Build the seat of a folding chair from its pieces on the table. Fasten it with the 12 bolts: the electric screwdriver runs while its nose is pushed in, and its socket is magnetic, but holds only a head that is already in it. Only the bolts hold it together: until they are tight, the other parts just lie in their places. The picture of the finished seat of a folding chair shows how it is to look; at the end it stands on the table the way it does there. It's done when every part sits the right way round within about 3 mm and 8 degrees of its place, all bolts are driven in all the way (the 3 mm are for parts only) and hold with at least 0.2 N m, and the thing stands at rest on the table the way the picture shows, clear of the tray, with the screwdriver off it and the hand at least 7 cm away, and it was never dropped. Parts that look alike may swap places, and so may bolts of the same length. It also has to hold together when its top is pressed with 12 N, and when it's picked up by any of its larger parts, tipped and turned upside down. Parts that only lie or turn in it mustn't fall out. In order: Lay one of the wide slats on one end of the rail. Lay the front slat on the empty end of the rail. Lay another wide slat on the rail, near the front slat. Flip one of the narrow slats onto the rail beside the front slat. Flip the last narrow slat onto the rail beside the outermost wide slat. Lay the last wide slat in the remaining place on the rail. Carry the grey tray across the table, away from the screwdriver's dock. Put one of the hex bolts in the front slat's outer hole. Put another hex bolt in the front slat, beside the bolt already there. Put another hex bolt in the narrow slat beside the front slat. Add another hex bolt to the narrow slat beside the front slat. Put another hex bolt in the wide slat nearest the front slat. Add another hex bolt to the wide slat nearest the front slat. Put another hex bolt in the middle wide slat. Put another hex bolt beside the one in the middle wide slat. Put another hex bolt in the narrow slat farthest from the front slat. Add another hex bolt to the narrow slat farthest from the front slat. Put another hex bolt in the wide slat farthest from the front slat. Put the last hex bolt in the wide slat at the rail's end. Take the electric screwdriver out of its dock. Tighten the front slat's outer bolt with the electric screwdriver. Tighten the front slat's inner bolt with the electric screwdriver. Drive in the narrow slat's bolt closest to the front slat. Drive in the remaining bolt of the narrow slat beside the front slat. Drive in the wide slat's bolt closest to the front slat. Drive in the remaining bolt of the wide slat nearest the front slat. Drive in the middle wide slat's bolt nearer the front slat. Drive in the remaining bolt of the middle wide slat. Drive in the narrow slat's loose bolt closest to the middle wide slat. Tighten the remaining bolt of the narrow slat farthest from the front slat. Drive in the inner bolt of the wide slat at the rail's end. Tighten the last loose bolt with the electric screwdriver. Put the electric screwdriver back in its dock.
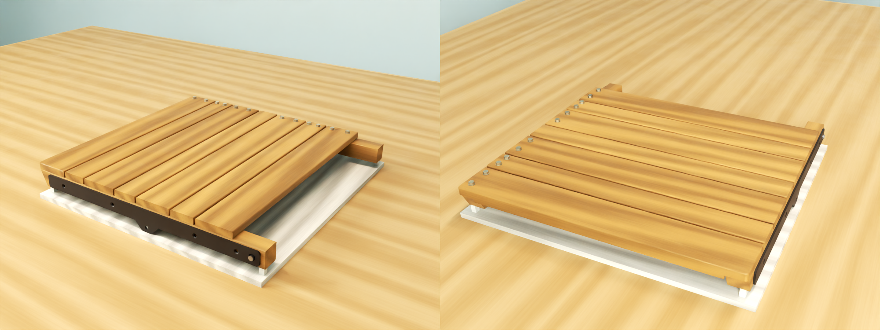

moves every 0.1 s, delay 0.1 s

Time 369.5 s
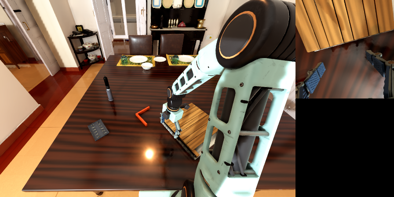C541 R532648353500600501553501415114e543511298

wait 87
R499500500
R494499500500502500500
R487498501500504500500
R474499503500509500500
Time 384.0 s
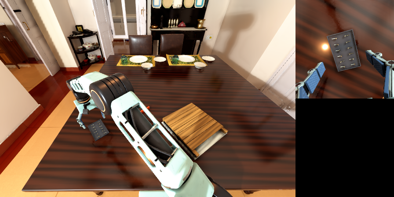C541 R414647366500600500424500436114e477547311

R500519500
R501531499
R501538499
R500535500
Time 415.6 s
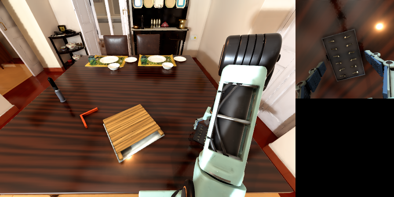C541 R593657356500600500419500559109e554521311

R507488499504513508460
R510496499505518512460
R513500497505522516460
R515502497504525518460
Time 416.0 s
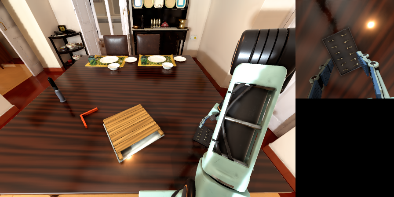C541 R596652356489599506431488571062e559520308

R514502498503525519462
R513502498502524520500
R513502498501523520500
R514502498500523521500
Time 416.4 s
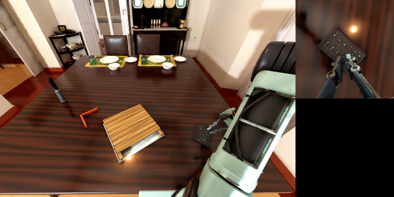C541 R602653354467593518467470590009e574526306

R514502498499522522500
R514502498497521523500
R514501498496520524500
R514501498495519524500
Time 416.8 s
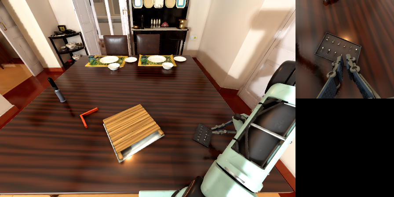C541 R608654353446579531509469595010e588537305

R514501497494518524500
R512502498493515522500
R510503498494512520500
R507508499495509515500
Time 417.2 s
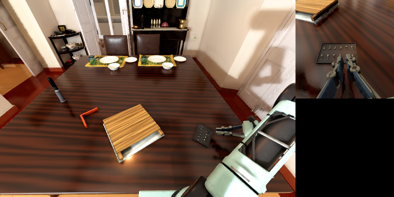C541 R614655352431560540541488590010e601551303

R506514499497506511500
R503518500499503506500
R501518500
R499510500
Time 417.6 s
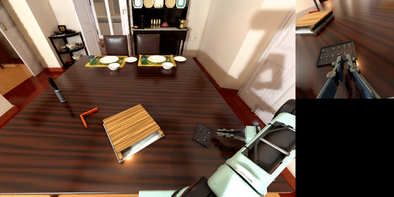C541 R616661352425550544551501586010e608565302

R500503500
R500500500
hold
hold
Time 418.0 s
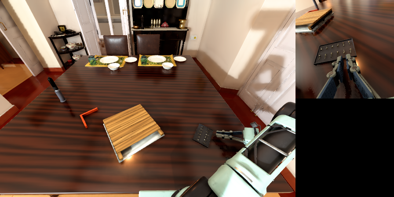C541 R616663352425550544551500586010e608565302

hold
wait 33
R498500501
R492500505
R484500510
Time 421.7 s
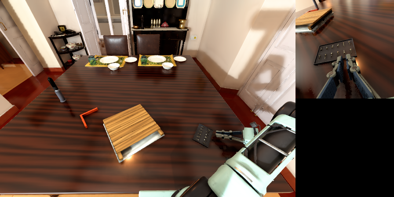C541 R614663353425550544551500586010e608564303

R479501513
R479502513
R485503510
R490504506
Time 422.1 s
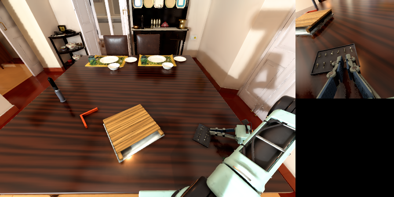C541 R606663358425550544551500586010e605561306

R496504502
R499503500
R500503500
R500503500
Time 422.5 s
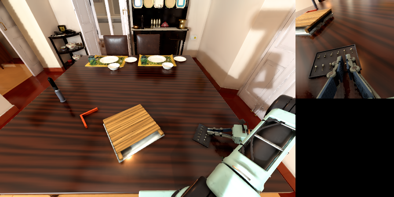C541 R605665358425550544551500586010e605562306

R500503500
R500503500
hold
R500502500499500500500
R500502500499500500495
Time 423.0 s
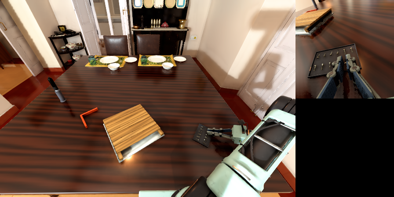C541 R605666358425550544551500586010e605563306

R500502500500500500495
hold
hold
hold
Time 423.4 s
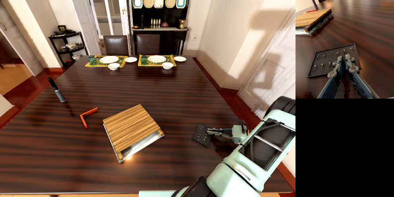C541 R605666358425549544551500586006e605563306

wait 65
R500501499
R500493499
R499482500499500499500
R494474503501499497500
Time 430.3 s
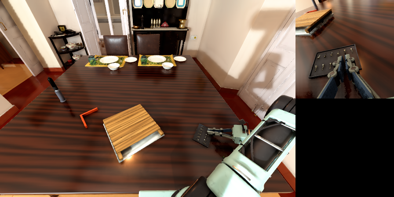C541 R605662358425550544551500586006e604560306

R487474506502498495500e482470503
R476480511505496491500
R465488516507494486500
R457493519508492483500
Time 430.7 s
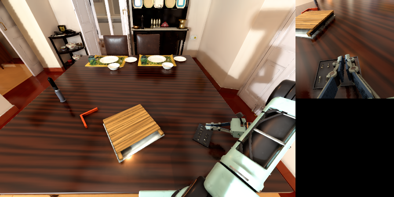C541 R597654362429555544547490588006e597549307

R455496520508491482500
R455497520508491481500
R455497520507490481500
R455497520507490482500
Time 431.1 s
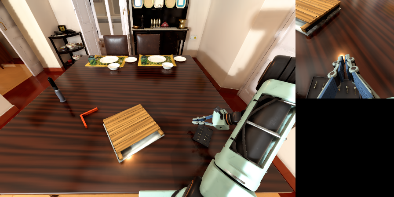C541 R576652372442570543527466590006e578531308

R454497521507490482500
R454496519506489481500
R453496520505488481500
R453497520505488482500
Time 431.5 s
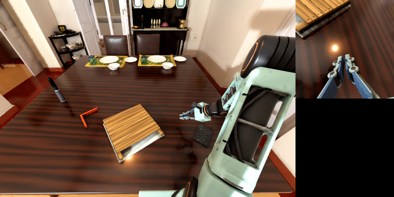C541 R558650379455579542504455589006e566523308

R455497520504489482500
R455496521504488482500
R454496521503487482500
R455497521502487482500
